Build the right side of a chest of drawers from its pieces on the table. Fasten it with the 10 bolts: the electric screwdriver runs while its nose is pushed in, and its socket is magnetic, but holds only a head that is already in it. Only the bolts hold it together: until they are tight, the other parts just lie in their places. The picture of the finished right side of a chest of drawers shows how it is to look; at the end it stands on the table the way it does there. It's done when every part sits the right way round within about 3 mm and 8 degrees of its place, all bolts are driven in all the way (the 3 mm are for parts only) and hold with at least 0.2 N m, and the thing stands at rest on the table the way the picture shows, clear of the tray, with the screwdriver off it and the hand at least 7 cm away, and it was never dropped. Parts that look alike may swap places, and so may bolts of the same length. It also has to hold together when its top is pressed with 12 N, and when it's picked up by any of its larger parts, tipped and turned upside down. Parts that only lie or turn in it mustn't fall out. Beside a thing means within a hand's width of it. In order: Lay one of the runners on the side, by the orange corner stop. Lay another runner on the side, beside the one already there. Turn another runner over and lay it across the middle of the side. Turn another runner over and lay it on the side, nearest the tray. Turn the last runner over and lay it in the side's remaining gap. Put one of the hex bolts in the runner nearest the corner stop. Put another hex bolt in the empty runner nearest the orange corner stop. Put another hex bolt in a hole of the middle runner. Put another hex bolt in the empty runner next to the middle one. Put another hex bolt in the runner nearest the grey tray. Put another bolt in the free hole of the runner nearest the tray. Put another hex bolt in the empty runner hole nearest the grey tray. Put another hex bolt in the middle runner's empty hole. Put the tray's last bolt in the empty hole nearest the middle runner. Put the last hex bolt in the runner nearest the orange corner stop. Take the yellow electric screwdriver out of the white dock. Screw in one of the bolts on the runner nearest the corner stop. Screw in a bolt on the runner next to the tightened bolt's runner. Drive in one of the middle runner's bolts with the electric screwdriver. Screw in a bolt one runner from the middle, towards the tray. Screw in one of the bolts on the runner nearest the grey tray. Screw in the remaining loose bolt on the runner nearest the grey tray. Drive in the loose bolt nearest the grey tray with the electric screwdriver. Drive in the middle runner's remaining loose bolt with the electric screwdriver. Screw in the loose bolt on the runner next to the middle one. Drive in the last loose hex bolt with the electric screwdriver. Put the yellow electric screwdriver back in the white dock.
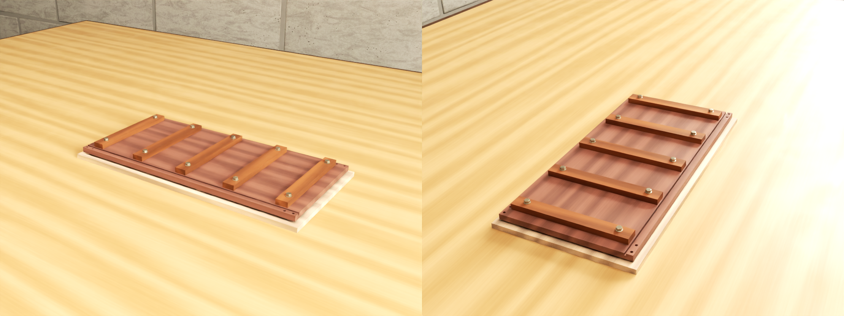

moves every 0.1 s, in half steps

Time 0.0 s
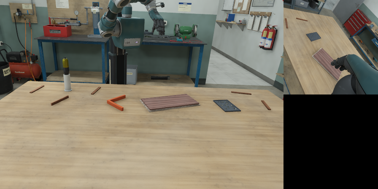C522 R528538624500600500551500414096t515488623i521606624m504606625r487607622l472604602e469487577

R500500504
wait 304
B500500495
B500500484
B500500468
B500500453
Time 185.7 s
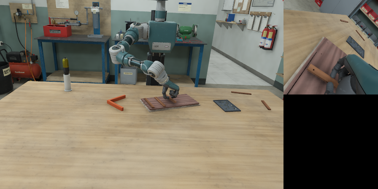C522 R545623538503600501594497533003t518535606i518560608m507545563r490543556l478542551e465569583

hold
hold
R502500502
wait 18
R502500502500500502500
R502502502
R504502504502498504500
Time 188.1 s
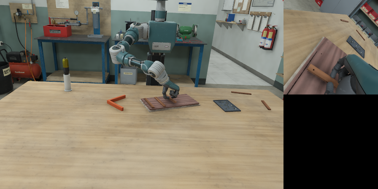C522 R546623538502600501594498533003t518535606i518560608m507545563r490543556l478542551e466569583

R502502504
R502502502502498502500
R500502502502500502500
R502502502502500502500
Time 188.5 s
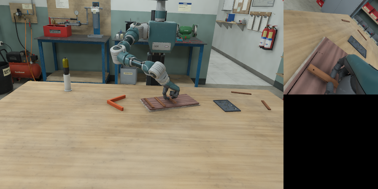C522 R546624538501600503594498534003t518535606i518560608m507545563r490543556l478542551e467569583

R504502502502500504500
hold
R504500504
R502502504502498502500
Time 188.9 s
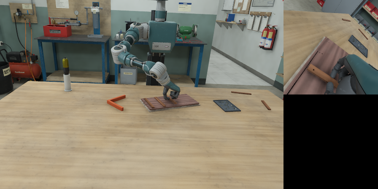C522 R546624538499600504594499534003t518535606i518560608m507545563r490543556l478542551e468569582

R500502504502498504500
R502502502
R502502502502500502500
R502502502502500502500
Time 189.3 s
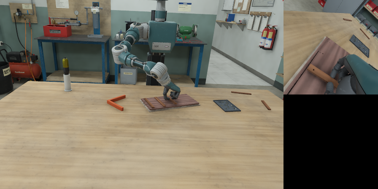C522 R546625538498600505594500535003t518535606i518560608m507545563r490543556l478542551e469569582

R502502502
R502500502500500502500
hold
hold
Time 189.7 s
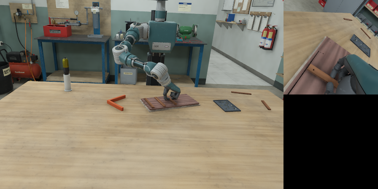C522 R546625538497600506594501535003t518535606i518560608m507545563r490543556l478542551e470569582

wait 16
Ri501495497
hold
R500500502
R498502502
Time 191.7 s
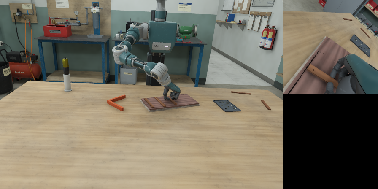C522 R546625538497600506594501535003t518535606i519560607m507545563r490543556l478542551e470569582

hold
R500502502
R502502502
R502504502
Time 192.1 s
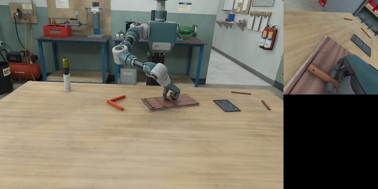C522 R546626538497600506594501535003t518535606i519560607m507545563r490543556l478542551e470569582

hold
R502502502t500503499i500497499
Rt499500500i500500501
Rt500499500i500501500
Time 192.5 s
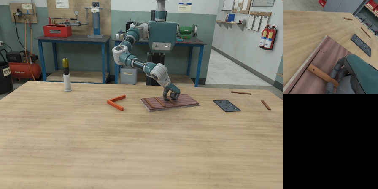C522 R546626538497600506594501535003t518535606i519560608m507545563r490543556l478542551e470569582

Rt500498500i500502500
Rt501497500i500503499
Rt500494500i499505500m500499504r500500503l500499501
Rm500499506r500499504l500498505
Rt499496500r500498507l500499504
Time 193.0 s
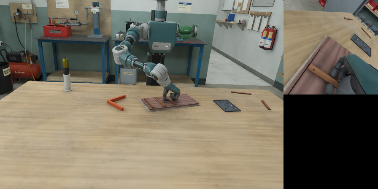C522 R546627538497600506594501535009t518530606i518564607m507544564r490543557l478541552e470569582

Rm500500506r500498507l500499505
Ri500501500m500500506r500498506l500499504
hold
hold
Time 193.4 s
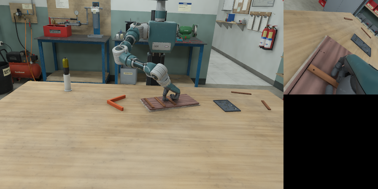C522 R546626538497600506594501535012t517528606i518566607m507544573r490540565l478539558e470569582

R500498502l500500501
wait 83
R502498502
R502488502
R502472502
R502448502
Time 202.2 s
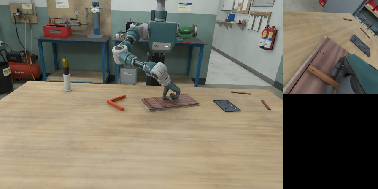C522 R546624538497600506594501535012t517528606i518567607m507544574r490540566l478539559e470568582

R502432502
R500424502e489462491
R500424502
R500436504
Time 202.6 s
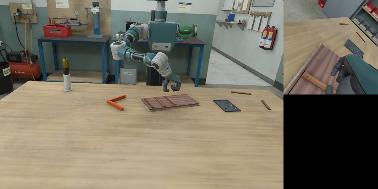C522 R545610538497600506594501535012t517528606i518567607m507544574r490540566l478539559e467561580

R502452504
R502474502
hold
hold
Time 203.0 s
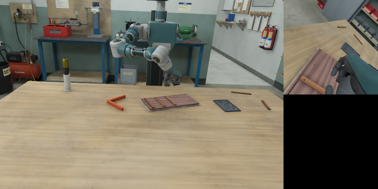C522 R546603539497600506594501535012t517528606i518567607m507544574r490540566l478539559e467559580

hold
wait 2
B500504500
B500512500
B500523500
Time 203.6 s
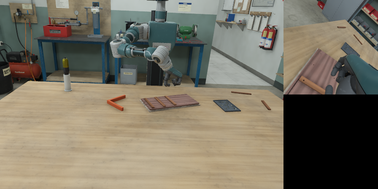C522 R547603538497600506594501535012t517528606i518567607m507544574r490540566l478539559e469559580

B500534501
B499544501
B499553501
B499560501
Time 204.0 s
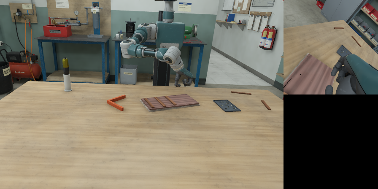C522 R564604539497600506594501535012t517528606i518567607m507544574r490540566l478539559e486559579

B499566501
B499570501
B499573501
B500574501
